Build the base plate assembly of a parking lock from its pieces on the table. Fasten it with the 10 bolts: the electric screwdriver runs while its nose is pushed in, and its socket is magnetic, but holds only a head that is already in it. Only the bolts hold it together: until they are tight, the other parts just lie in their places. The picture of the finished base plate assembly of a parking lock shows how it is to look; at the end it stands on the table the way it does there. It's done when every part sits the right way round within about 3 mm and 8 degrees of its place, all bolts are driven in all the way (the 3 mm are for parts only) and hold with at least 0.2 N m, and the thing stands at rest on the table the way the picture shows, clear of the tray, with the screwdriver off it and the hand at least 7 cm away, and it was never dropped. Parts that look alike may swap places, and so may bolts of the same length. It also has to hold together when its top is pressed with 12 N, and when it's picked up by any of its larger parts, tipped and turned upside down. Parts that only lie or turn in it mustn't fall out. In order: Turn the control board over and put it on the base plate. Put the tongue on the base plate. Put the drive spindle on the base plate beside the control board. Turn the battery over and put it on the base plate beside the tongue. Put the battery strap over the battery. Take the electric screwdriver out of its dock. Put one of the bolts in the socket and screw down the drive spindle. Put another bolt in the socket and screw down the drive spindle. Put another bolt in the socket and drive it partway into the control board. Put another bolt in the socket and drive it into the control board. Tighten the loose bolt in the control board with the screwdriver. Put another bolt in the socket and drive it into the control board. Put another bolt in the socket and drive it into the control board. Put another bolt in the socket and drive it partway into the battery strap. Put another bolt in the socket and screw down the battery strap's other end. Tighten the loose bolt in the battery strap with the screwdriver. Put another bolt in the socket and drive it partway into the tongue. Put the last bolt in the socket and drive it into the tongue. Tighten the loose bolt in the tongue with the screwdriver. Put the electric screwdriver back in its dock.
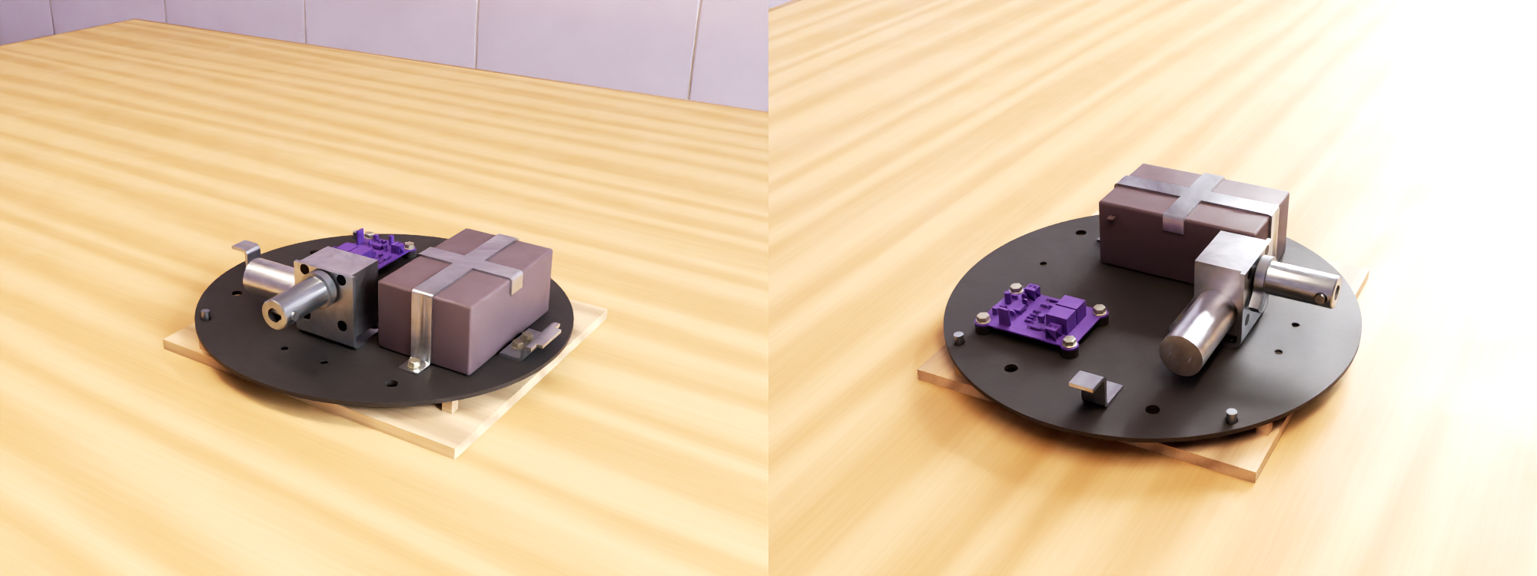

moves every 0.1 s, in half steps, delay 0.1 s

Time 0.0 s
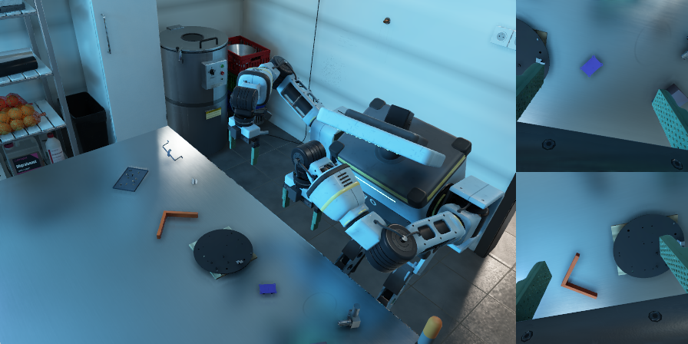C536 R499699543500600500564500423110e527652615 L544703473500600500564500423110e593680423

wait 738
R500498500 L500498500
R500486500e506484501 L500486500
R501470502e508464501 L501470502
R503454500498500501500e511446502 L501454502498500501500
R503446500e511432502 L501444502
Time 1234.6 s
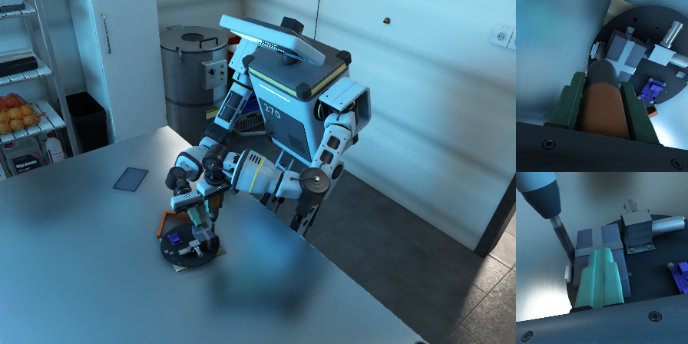C536 R463758514549532419415498448000e470734628 L477734511496600505423500437034e554694496

hold
hold
hold
hold
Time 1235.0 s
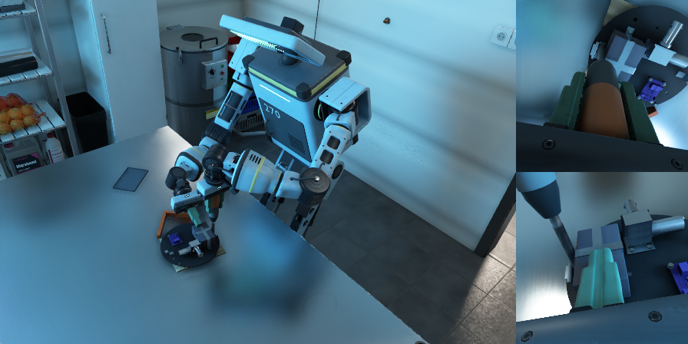C536 R463758514549532419415498448000e470734628 L477734511496600505423500437034e554694496

hold
hold
hold
hold
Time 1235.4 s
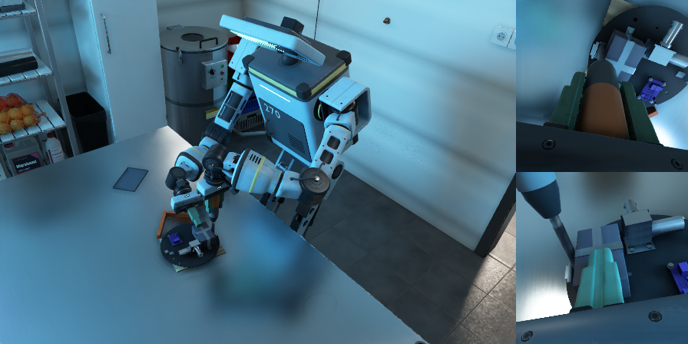C536 R463758514549532419415498448000e470734628 L477734511496600505423500437034e554694496

hold
hold
hold
hold
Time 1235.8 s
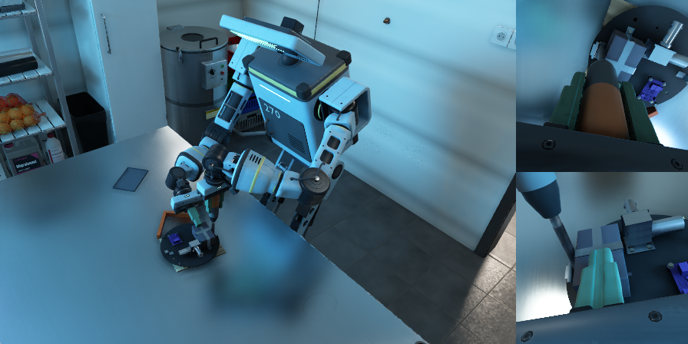C536 R463758514549532419415498448000e470734628 L477734511496600505423500437034e554694496

hold
hold
hold
hold
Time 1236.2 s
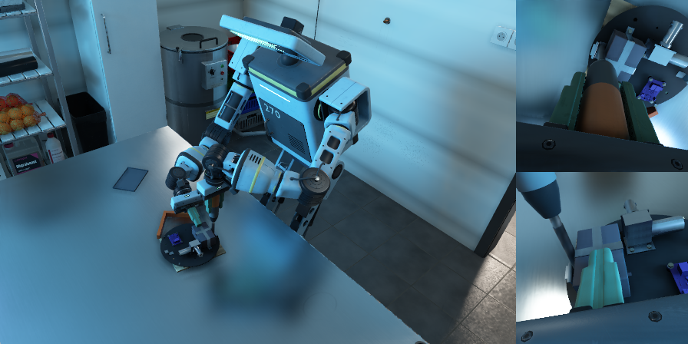C536 R463758514549532419415498448000e470734628 L477734511496600505423500437034e554694496

hold
hold
hold
hold
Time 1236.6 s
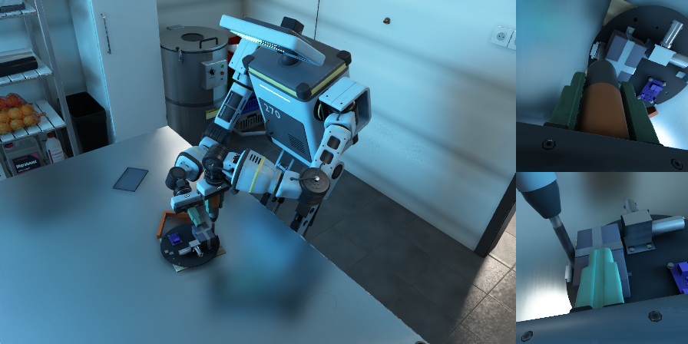C536 R463758514549532419415498448000e470734628 L477734511496600505423500437034e554694496

hold
hold
hold
hold
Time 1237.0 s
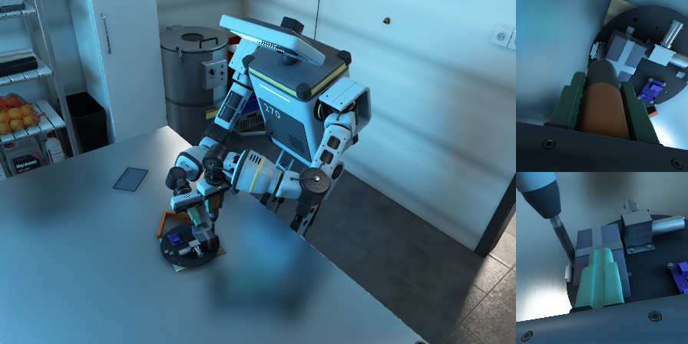C536 R463758514549532419415498448000e470734628 L477734511496600505423500437034e554694496

hold
hold
hold
hold
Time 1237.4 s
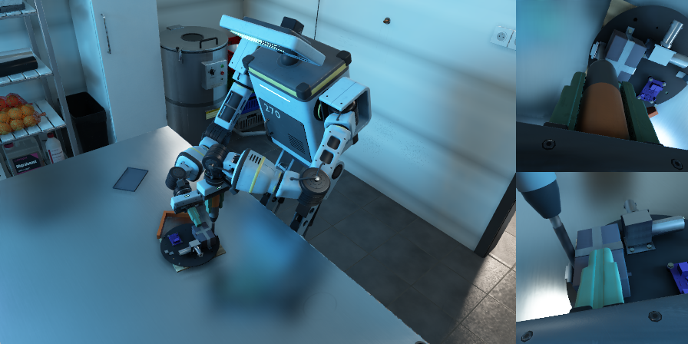C536 R463758514549532419415498448000e470734628 L477734511496600505423500437034e554694496

hold
hold
hold
hold
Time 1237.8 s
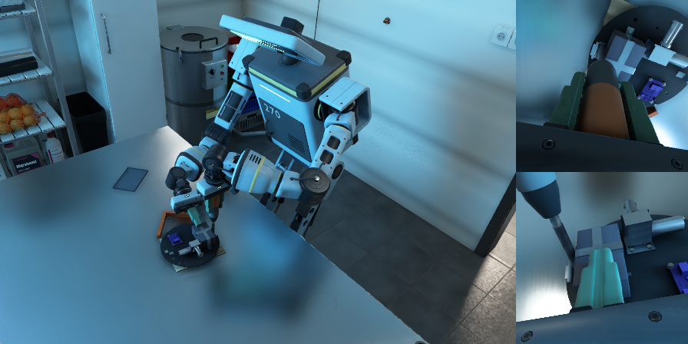C536 R463758514549532419415498448000e470734628 L477734511496600505423500437034e554694496

hold
hold
hold
hold
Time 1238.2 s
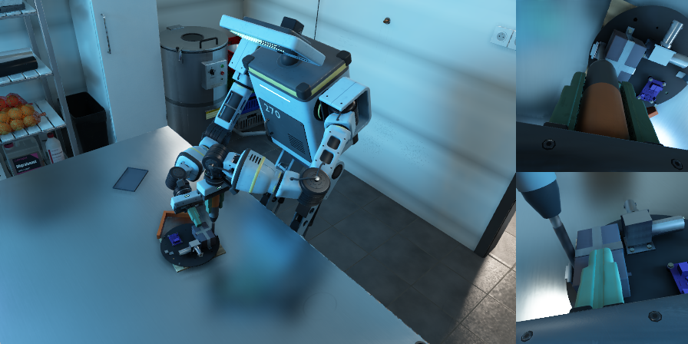C536 R463758514549532419415498448000e470734628 L477734511496600505423500437034e554694496

hold
hold
hold
hold
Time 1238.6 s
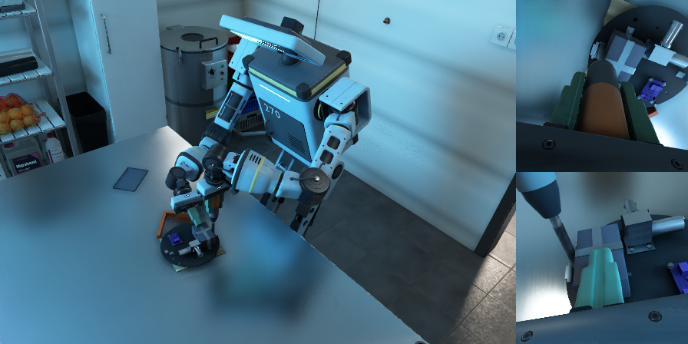C536 R463758514549532419415498448000e470734628 L477734511496600505423500437034e554694496

hold
hold
hold
hold
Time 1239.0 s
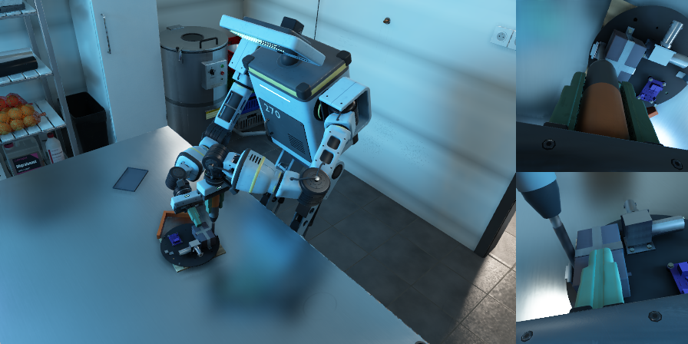C536 R463758514549532419415498448000e470734628 L477734511496600505423500437034e554694496

R502552509
hold
hold
hold
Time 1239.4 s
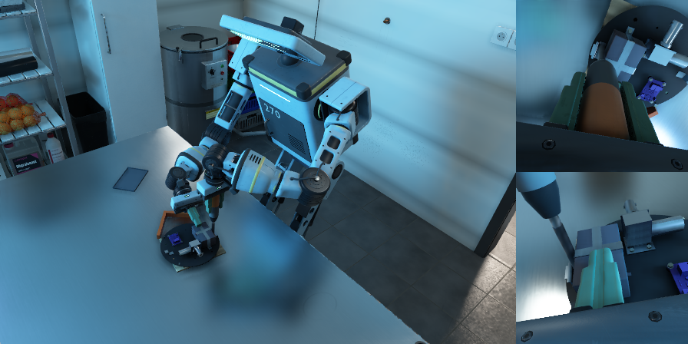C536 R463758514549531419415498448000e470734627 L477734511496600505423500437034e554694496

hold
hold
hold
Re510506500
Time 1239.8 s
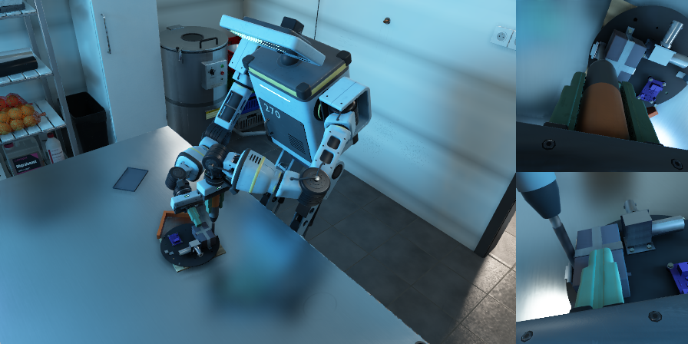C536 R463758514549531419415498448000e470734627 L477734511496600505423500437034e554694496

hold
R504554509
hold
L503484490
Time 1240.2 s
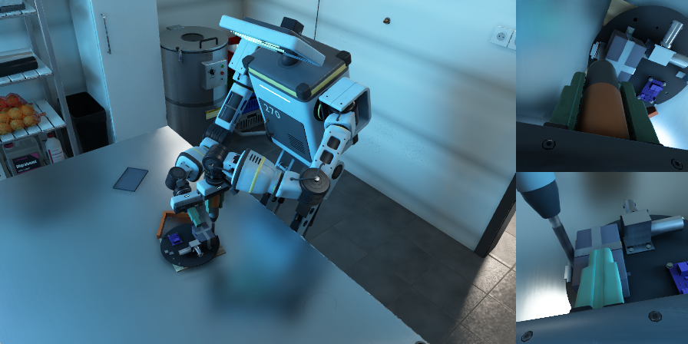C536 R463758514549531419415498448000e471734627 L477734511496600505423500437034e554694496

L503486490
L504488489
hold
L504490489
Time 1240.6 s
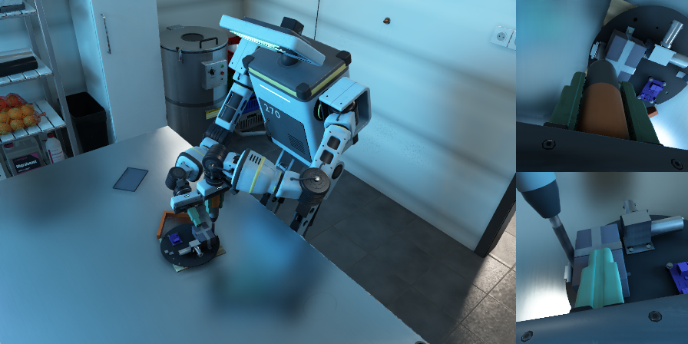C536 R463758514549531419415498448000e471734627 L477734511496600505423500437034e554694496

L503490488
hold
hold
hold
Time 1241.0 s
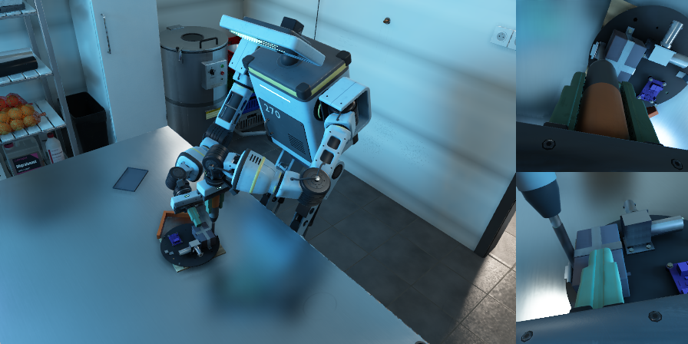C536 R463758514549531419415498448000e471734627 L477734511496600506422500437034e554694496

hold
hold
hold
hold
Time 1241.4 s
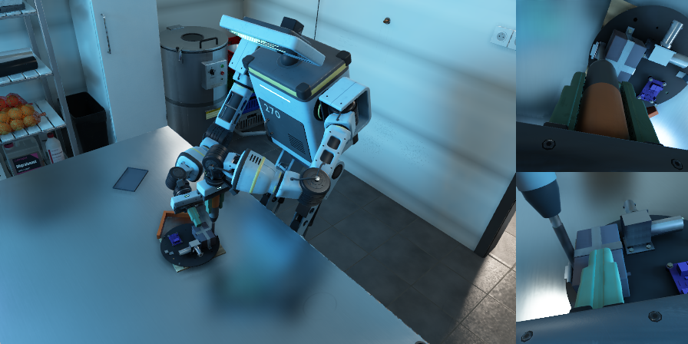C536 R463758514549531419415498448000e471734627 L477734511496600506422500437034e554694496

hold
hold
hold
hold
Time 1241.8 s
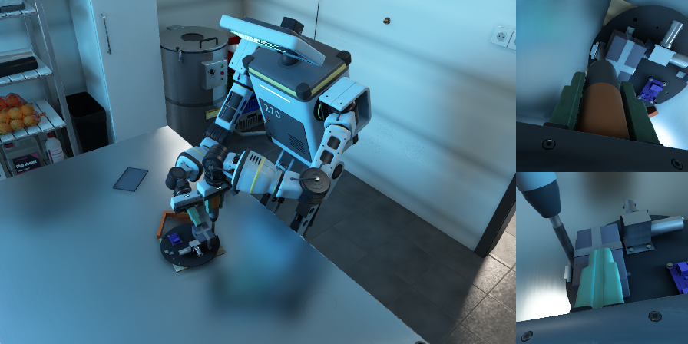C536 R463758514549531419415498448000e471734627 L477734511496600506422500437034e554694496

hold
hold
hold
L506490488
